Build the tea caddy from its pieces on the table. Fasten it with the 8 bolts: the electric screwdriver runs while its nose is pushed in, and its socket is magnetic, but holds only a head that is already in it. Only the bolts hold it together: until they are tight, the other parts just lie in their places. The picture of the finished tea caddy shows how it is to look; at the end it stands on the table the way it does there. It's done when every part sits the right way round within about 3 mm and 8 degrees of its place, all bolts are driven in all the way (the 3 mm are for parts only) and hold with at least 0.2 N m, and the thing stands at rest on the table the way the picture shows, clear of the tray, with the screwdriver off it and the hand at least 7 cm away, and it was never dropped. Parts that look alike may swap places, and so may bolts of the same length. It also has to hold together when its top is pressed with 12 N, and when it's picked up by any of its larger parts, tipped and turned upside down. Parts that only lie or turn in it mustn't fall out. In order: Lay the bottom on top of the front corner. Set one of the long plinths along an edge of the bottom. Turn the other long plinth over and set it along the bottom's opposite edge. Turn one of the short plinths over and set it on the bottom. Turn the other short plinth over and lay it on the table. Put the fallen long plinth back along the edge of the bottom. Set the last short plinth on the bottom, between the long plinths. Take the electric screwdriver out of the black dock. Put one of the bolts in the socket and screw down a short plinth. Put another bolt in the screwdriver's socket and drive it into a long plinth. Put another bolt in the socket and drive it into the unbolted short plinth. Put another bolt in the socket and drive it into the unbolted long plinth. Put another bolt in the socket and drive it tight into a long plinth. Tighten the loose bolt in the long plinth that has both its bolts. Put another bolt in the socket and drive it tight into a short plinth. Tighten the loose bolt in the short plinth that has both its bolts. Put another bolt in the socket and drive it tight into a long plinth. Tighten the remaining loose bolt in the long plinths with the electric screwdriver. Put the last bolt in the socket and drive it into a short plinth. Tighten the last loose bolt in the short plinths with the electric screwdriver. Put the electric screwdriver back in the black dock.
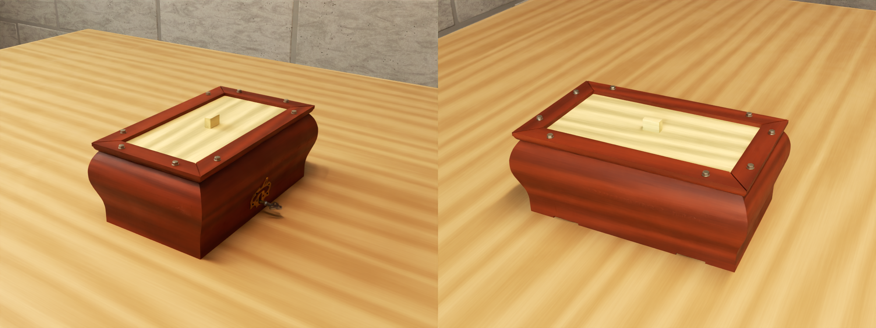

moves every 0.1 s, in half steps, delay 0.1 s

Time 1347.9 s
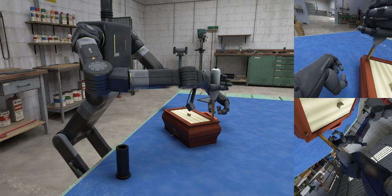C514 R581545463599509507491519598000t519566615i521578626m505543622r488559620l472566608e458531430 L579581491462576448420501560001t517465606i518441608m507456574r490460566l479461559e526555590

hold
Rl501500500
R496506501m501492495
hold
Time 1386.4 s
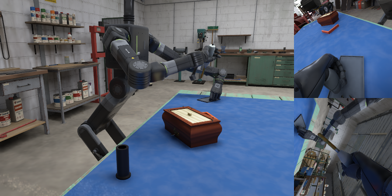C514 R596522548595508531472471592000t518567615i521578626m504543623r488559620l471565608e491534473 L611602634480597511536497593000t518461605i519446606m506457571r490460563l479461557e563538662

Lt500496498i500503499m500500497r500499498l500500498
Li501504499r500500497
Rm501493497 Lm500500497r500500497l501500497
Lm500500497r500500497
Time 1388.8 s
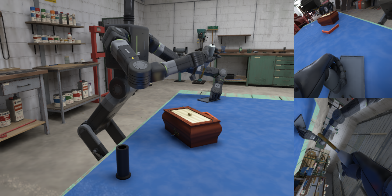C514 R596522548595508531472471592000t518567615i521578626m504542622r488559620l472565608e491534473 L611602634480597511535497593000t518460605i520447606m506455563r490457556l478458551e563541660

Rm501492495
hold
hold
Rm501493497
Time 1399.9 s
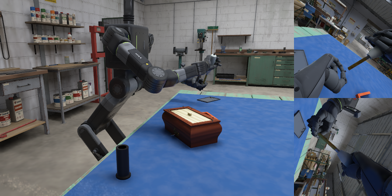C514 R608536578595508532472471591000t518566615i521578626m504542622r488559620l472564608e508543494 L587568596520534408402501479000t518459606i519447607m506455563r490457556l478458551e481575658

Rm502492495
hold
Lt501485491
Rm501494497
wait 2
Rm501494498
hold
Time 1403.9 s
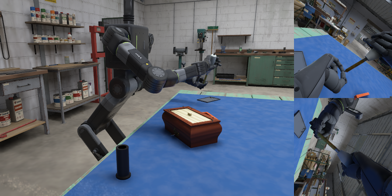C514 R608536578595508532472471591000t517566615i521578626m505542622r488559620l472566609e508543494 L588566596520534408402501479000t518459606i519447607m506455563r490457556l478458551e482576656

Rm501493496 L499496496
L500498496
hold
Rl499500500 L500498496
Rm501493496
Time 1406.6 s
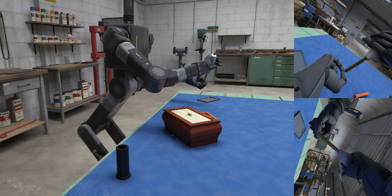C514 R608536578594508532472471591000t518567615i521578626m505542622r488559620l472565609e508543493 L587566595520534408402501479000t518459606i519447607m506455563r490457556l478458551e483575659

hold
hold
hold
hold
Rt502518488
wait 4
Rl499500500
Lt501486492
hold
Rl501499500
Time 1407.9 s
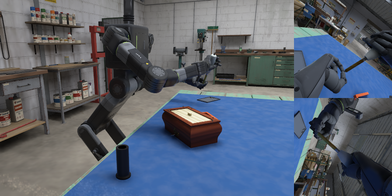C514 R608536578594508532472471591000t518566615i521578626m505542622r488559620l472565609e508543493 L587566595520534408402501479000t518459606i519447607m506455563r490457556l478458551e483575659

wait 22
L500496500e504498511
L503494501e509498518
L503492501e509498518
Rm501493496 L500492500e508498514
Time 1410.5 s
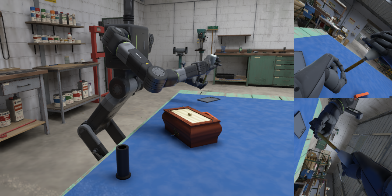C514 R608536578594508532472471591000t518566615i521578626m505542622r488559620l472565609e508543493 L588566595520534408402501479000t518459606i519447607m506455563r490457556l478458551e485575662

L499490496e507498512
Rm501492496 L500488494e508498510
L501484491e511500506
Rm501493496 L499484492
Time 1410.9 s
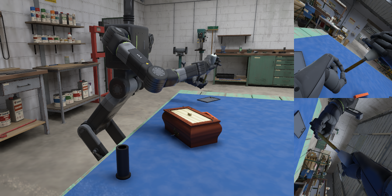C514 R608536578594508532472471591000t518566615i521578626m504542622r488559620l472565609e508542493 L588565595520534408402501479000t517459606i519447607m506455563r490457556l478458551e486574665

Rm501493496 L500484494
L500486494
Rm501494497
Lt503486492
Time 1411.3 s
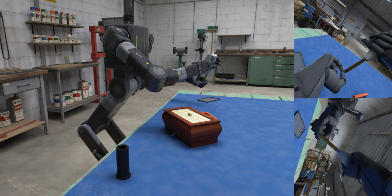C514 R608535578594509532472470591000t518566615i521578626m504542621r488559620l472565609e508542493 L588564594520534408402500479000t516459606i519447607m506455563r490457556l478458551e487574664

hold
Rm501493496
hold
Lt504486492
Rm501494497
hold
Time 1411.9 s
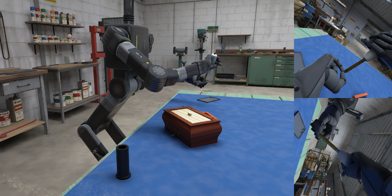C514 R608535578594509532472470591000t518566615i521578626m505542621r488559620l472565609e508541493 L588564594520534408402500479000t516459606i519447607m506455563r490457556l478458551e487574664

hold
hold
Rm501493496
L499488496499498503500e501502491
Rm501493497 L500486494499494509500e502506482
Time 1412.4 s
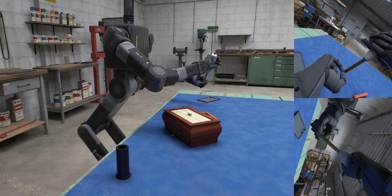C514 R608535578594509532472470591000t518566615i521578626m505542621r488559620l472565609e508541493 L588564594520534408402500479000t516459606i519447607m506455563r490457556l478458551e487574664

Rm501495498 L500484494503492514500e509506479
Rt501519487 L498486494510492515500e521506488
L499486496518498508500t503484490i503513491
Rm502493496 L501488497522506496500i503514491
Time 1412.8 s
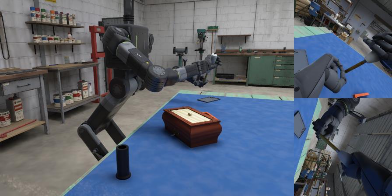C514 R608536577594509532472471591000t517567615i521578626m504542622r488559620l472565609e508541493 L588563594521542412404492474000t517458605i519448606m506455563r490457556l478458551e489575662

Rm502492496 L501488497515512484500t503484489i503515490
L500490496502514478500t503483488
Rm501493496 L500494494489512476500i504516489
Rm501493496 L500494494477508479500
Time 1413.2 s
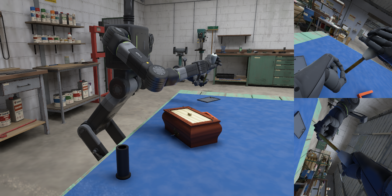C514 R608535577594509532472471591000t517567615i521578626m504542622r488559620l472565609e508541492 L588563594519543412402505482000t517457606i519448607m506455563r490457556l478458551e492573670

L500494496471502485500
Rt502519488 L500494496468498495500
L498492494476492509500
Rt502519487 L498492494488490520500
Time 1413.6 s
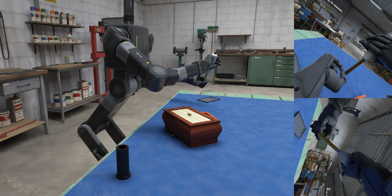C514 R608536578594509533471471591000t518565616i521578626m505543622r488559620l472565609e508541492 L588563594521525406402505480000t517457606i519448607m506455563r490457556l478458551e489572673

L498492494504494516500i504517488
R499498498500500500500 L499496498502504493500t504483488
Li504516488
L501498502497502493500t503485489i503515489
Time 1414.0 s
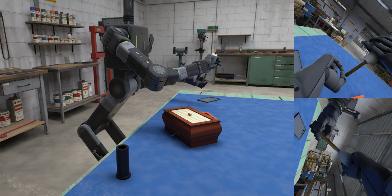C514 R608536577594511534471471591000t518567615i521578626m505543622r488559620l472565609e509540492 L588563594521525405402504480000t517457606i519449608m506455563r490457556l478458551e489572672

Lt503486490i503514490m500500501
R496498500 L497496497r500500501l501500501
Lm500500501
Lm500500501
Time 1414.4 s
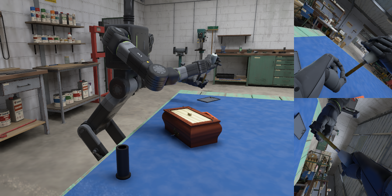C514 R607536577594510533471471591000t518567615i521578626m505543622r488559620l472565609e509540492 L588563594521525405402504479000t517457606i519449608m506455563r490457557l478458552e489572672

Lt503486491i503513491
L497496499508498503500t502490494i502510494
L497498499516498509500t502492495i502508495
L496500500516498509500t502495497i501506497
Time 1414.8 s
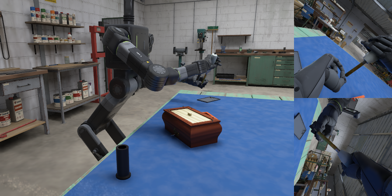C514 R607536578594510533471471591000t518567615i521578626m505543622r488559620l472565609e509540492 L588563594521530407402502479000t517457607i519449608m506455564r490457557l478458552e488573670

R500498500 L496504501t502496497i501505497
L499506503t501497498i501504498m500500501r500501501l500501501
L500508504i501503498m500500502r500501502l500501502
L500508504t501497498m500501503r500501502
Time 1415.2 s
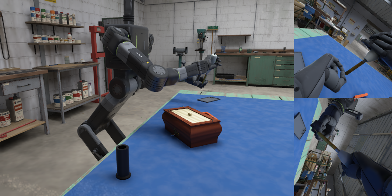C514 R608536578594510533471471591000t518567615i521578626m505543622r488559620l472565609e508541492 L588565595521534408402501479000t517457607i520449608m506455565r490458558l478459553e488573669

L499508503i500503499m500501503r500501502l501501502
L497508503t501498499r500501502
L495510504i500502499m500500502
L496512506m500500502r500500502l500500501
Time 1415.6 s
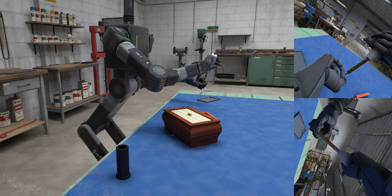C514 R608536578594509533471471591000t518567615i521578626m505543622r488559620l472565609e508541493 L587567596521534408402501478000t517458607i519449608m506457568r490459561l479460555e487573671

L497514508m500500502l500500502
Rt501518488 L497514508m500500502r500500502
L496514506t501498499
Rl501500500 L495510504
